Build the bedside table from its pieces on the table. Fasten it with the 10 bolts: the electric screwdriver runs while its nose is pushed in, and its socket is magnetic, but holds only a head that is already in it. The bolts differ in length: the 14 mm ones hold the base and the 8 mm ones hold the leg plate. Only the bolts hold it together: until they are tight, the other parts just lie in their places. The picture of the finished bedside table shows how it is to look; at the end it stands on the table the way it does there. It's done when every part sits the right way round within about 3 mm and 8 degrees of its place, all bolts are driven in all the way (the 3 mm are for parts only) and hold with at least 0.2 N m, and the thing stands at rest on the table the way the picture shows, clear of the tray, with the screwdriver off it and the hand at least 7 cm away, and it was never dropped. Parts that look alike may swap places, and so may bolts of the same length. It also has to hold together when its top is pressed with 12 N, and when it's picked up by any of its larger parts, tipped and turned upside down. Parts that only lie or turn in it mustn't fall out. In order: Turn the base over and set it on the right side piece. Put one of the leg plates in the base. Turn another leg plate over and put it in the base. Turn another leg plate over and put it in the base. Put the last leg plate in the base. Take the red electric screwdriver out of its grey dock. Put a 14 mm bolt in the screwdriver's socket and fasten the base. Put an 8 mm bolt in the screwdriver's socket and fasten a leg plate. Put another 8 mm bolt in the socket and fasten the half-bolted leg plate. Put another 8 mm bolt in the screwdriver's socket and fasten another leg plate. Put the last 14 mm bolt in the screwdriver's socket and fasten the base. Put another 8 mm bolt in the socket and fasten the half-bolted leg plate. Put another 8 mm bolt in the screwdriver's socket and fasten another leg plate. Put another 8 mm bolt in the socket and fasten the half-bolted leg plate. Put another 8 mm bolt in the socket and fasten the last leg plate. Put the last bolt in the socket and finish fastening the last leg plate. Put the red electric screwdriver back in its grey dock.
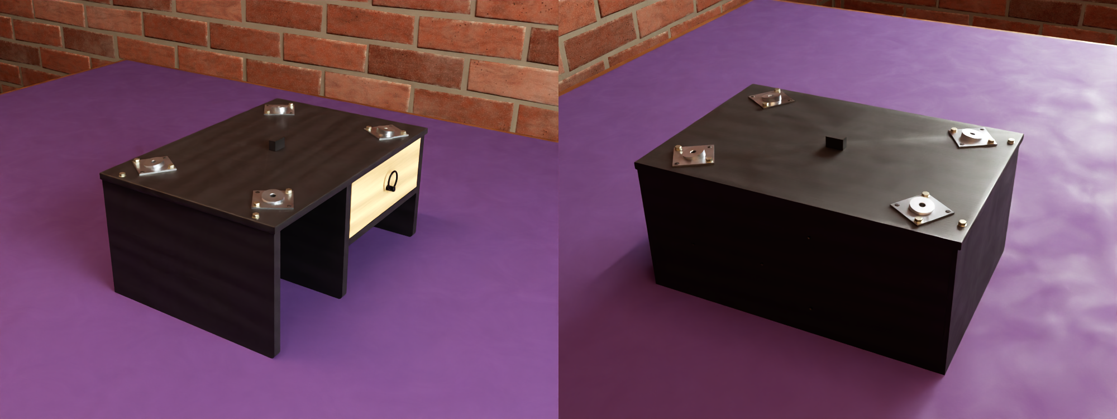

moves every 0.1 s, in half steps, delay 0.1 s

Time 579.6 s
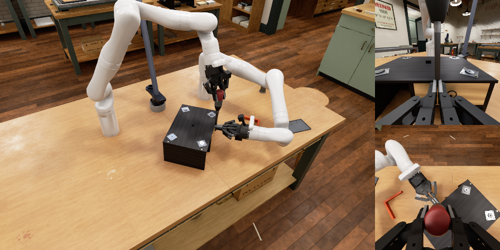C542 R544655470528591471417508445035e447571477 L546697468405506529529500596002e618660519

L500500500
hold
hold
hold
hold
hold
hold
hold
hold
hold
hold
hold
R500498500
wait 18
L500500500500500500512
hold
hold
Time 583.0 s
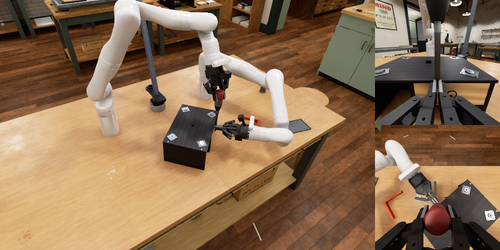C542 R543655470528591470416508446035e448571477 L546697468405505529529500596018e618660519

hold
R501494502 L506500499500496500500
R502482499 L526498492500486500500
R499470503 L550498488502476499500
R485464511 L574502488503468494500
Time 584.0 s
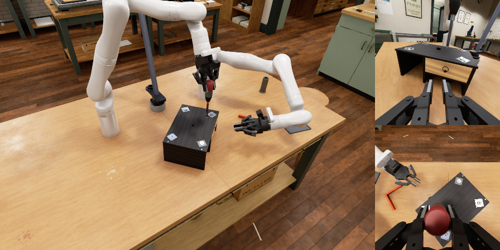C542 R525647482529591470417508445035e433563482 L579698473404529499493483598018e631645543

R413494561 L598508543524488461500
R413496561 L597510546524488461500
R417500556 L598508543524490461500
R429510549 L597510542527490462500
R457524529 L597510546527488462500
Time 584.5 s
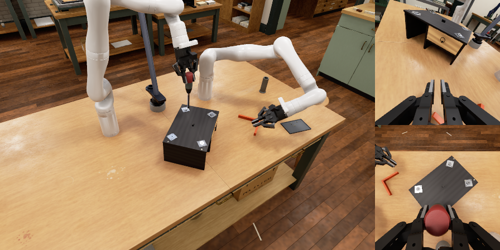C542 R504648497528591470417508445035e416558488 L604701485420560499474466590012e629626550

R482530513 L598510548524488461500
R496518500 L600508547520484461500
L598508543515480462500
R500498500 L600510542512476461500
L599508541511474462500
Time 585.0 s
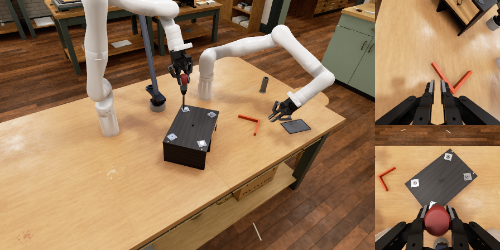C542 R503652497528591470417508445035e416558488 L627703495442582499449465579012e624612556

L600508542511474462500
L600510542510474460500
L599510541510474460500
L598510539509474463500
L597508542509474463500
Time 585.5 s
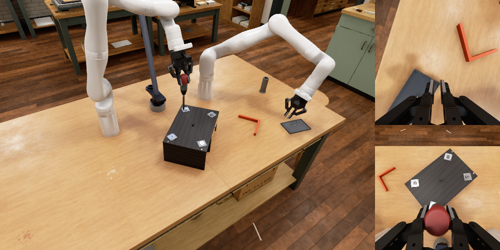C542 R503652497528591470417508445035e416558488 L655707507477597497420483558012e619601561

L594514544509474463500
L580530535507480468500
L558548525505486476500
L528552514504492486500
L509542504
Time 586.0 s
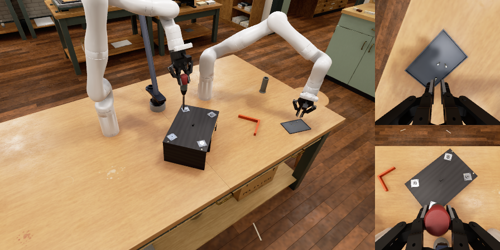C542 R503652497528591470417508445035e416558488 L671716515498600501411498545012e618600560

L499524498
hold
hold
hold
hold
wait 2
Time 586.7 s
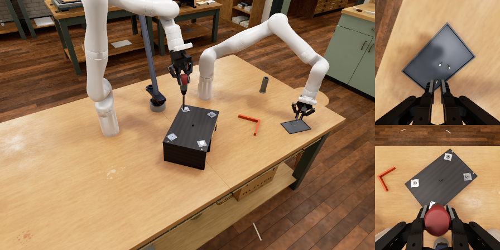C542 R503652497528591470417508445035e416558488 L671718515498600501411498545012e618601560

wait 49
L500502500
R501502502 L500508500
L500512500
R501504502 L500512500
R503502501 L502510499
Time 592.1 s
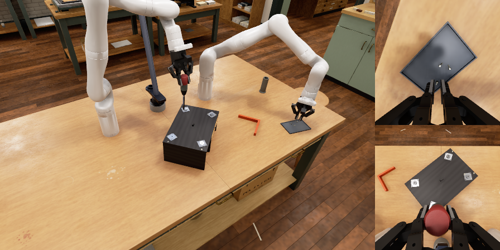C542 R503652497528591470417508445035e417558488 L671720515498600501411498545012e619602559

R501504502 L501512502
R500504500 L501512502
L501510502
R500502500 L500510500
L500512500
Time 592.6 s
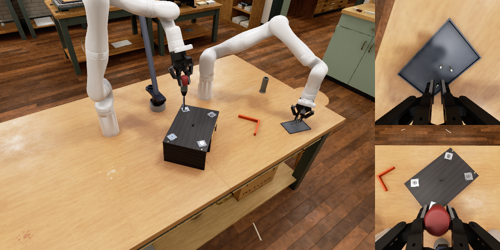C542 R503654497528591470416508446035e417559488 L671723515498600501411498545012e620603559

R500502500 L500512500
R500502500 L500510500
R500504500 L500508500
R500504500 L500506500
R500504500 L500502500500500500488
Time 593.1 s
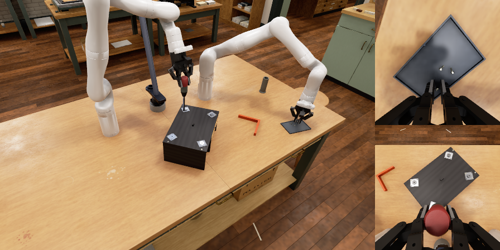C542 R503655497528591470416508446035e418559488 L671725515498600501411498545012e620605559

R500504500
R500508500
hold
hold
R500506500 L499496498
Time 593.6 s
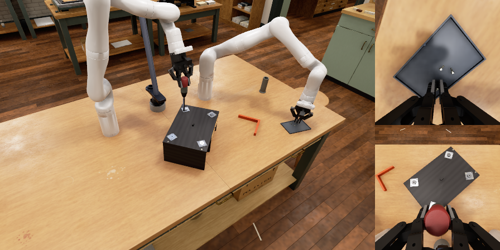C542 R503655497528591470417507445035e418559488 L671725515498600501411498545006e620605559

L501492497
L501488497
L501486497
L501490497
L502496492
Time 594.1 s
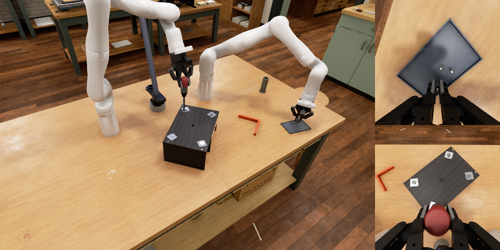C542 R503655497528591470417507445035e418559488 L671723514498600501411498545006e620603559

R500508500 L503502489
L500506488
L501504490
L503502489
L502506492
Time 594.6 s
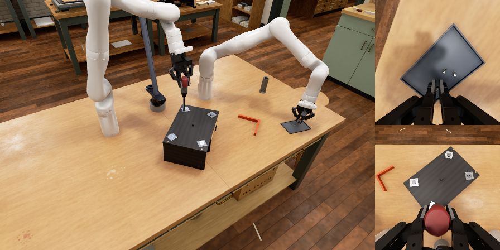C542 R503656497528591470417507445035e418559488 L672723511498600501411498545006e620605557

R500506500502500499500 L500510496
L500512500
L500508500
R500506500
L500502500500500500515
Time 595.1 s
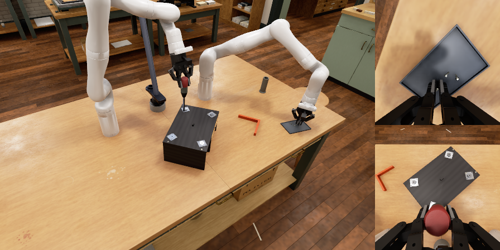C542 R503656497528591470417507445035e418559488 L672725511498600501411498545006e621606556

L500502500500500500506
hold
R500506500
hold
hold
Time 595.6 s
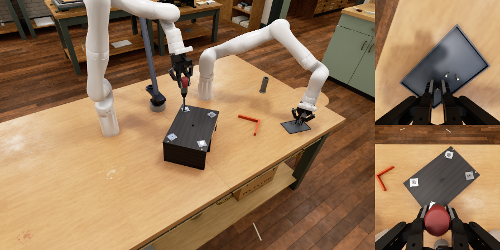C542 R503656497528591470417507445035e418559488 L672725511498600501411498545012e621606556

L500498500
L500494500
R500506500 L500490500
L500486500
L500486500
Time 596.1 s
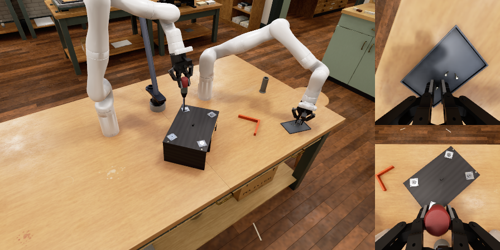C542 R503656497528591470416507445035e418559488 L672724511498600501411498545012e620605556

L501488502
L504490502
R500508500 L504492507
L505492509
L505492509
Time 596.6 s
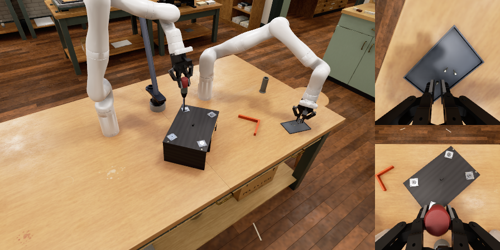C542 R503656497528591470417508445035e418559488 L672721512498600501411498545012e620604557

L504492507
L504492507
L505494509
L505494509
L506496510
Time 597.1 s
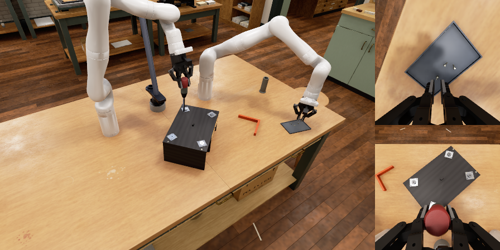C542 R503656497528591470417508445035e418559488 L673719514498600501411498545012e620603559

L506494510
hold
L501498502
R500508500
hold
hold
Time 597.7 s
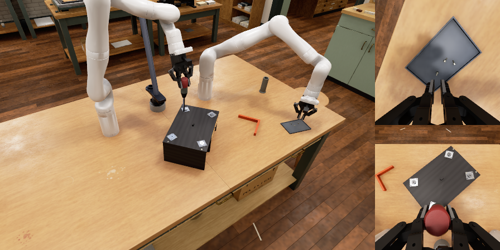C542 R503656497528591470417508445035e418559488 L674718516498600501411498545012e620603560

hold
R500508500 L500500500
hold
hold
hold
hold
R500510500
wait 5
R500510500
hold
hold
hold
R500510500
hold
hold
hold
hold
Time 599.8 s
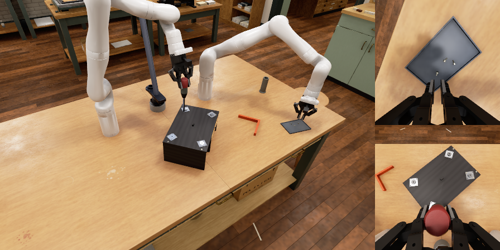C542 R503657497528591470417508445035e419559488 L674718516498600501411498545012e620603560

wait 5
Re509502488 Le494496490
hold
R500510500
hold
hold
hold
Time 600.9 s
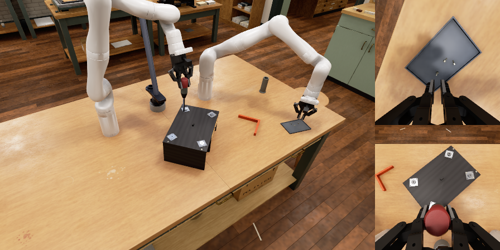C542 R503657497528591470416508446035e419559486 L674718516498600501411498545012e619603559

hold
hold
hold
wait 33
L502506499500510500500
L503514498500524500500
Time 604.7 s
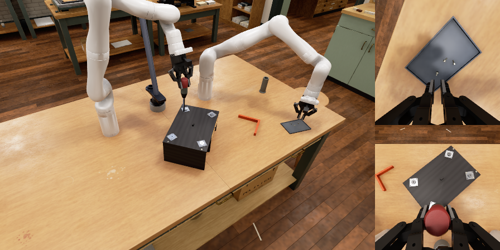C542 R503657497528591470416508446035e419559486 L674719516498600501412498548012e619603559

L503520498500532500500
L503520498499532498500
L501518497499522498500
L500518500
L500516500
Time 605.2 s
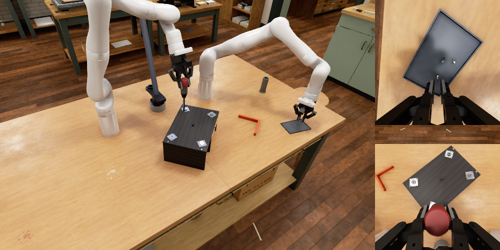C542 R503657497528591470416508446035e419559486 L674724516499600501424499565012e622606560

L500512500
L500508500
hold
hold
L500502500500500500495
hold
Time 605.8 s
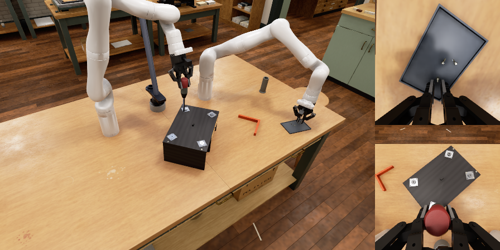C542 R503657497528591470416508446035e419559486 L674725516499600501424499565012e622607560

hold
hold
hold
hold
L500502500500500500497
hold
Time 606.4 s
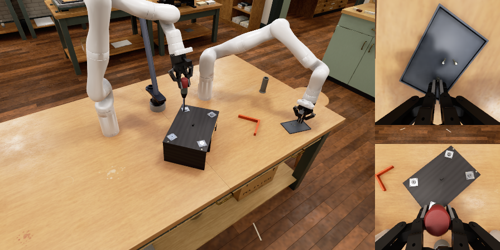C542 R503657497528591470416508446035e419559486 L674725516499600501424499565002e622607560

L500504500
hold
L500506500
hold
hold
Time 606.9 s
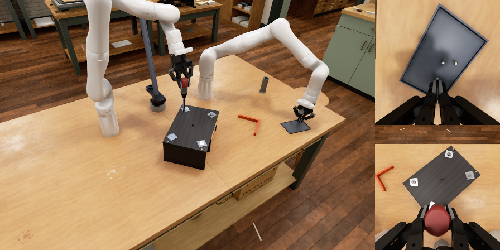C542 R503657497528591470416508446035e419559486 L674725516499600501424499565002e622607560

hold
hold
hold
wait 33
R498504501 L498490501
R498494501 L498470501501500502500
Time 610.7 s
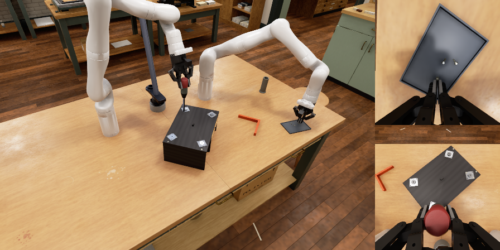C542 R503656497528591470416508446035e419559486 L674725516499600501424499565002e622607560

R498482501 L490438494499504503500
R499470503 L477418488499506507500
R506448499 L451424479499512514500
R520438486 L430444473501518522500
R544448468 L411464465502522529500
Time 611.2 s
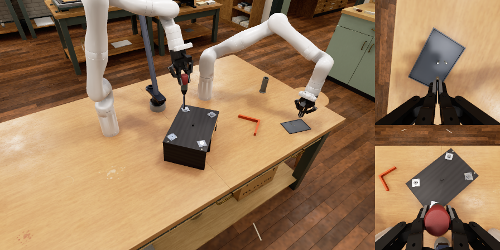C542 R505647496528591471417508445035e417559486 L665708512490599501431492572002e618600561

R567466453 L403474458502524531500
R580480443 L398482459501526534500
R584480441 L399482460501526534500
R584482441 L398482459501526534500
R582484438 L396484455501526534500
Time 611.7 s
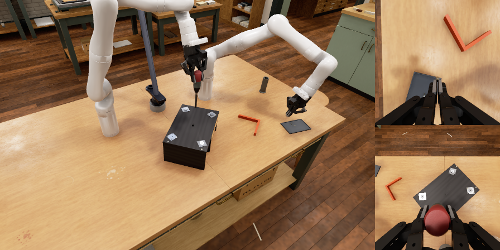C542 R523640484527592471417508446035e432563481 L642702503466594506451477584002e618604554

R581484440 L397488457501526534500
R580486446 L396486458501526534500
R561504458 L397484457499524535500
R536524478 L400482458498524533500
R515524494 L401482459494520533500
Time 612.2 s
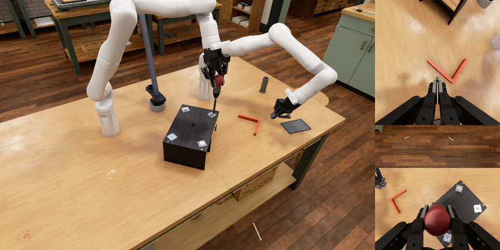C542 R543640470527592471416508446035e447570476 L613697490440578517483467593002e619613542

L399480456488516536500
L403482458488514536500
R498496501 L400482458488514536500
L397482457487516537500
L399482460487516537500
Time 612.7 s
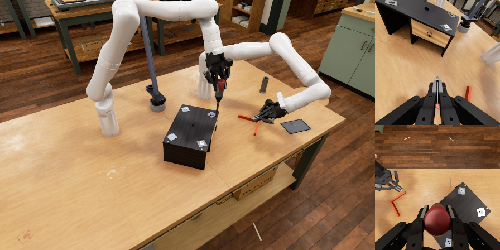C542 R543642470528591471417508446035e446570476 L590691480423560519504475597002e620622534

L400482458487514537500
L405480457487514537500
L405480462488514536500
L404480465489512534500
L408488476491510528500
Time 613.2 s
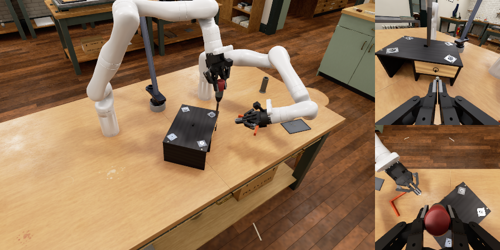C542 R543642470528591471417508446035e447570476 L565686469410535525524491597002e617636522

L417498492493508520500
L432506502495504512500
L447508507
L470508508
L490504503500498500500
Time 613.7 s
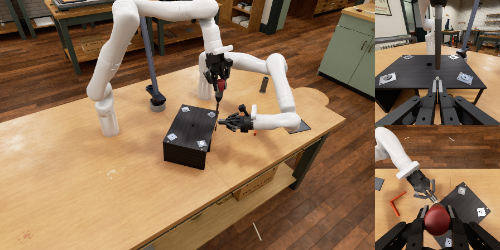C542 R543642470528591471417508446035e447570476 L546687468407524529530499595002e616639519

L503502501
hold
hold
hold
hold
hold
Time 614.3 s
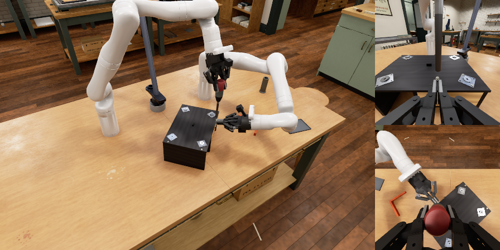C542 R543642470528591471417508446035e447570476 L546687468407524528529499596002e616638520

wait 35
R500506500 L500504500
R499522498 L498518501
R501538497 L496532500
R501542497 L496534500
R500536500 L498528501
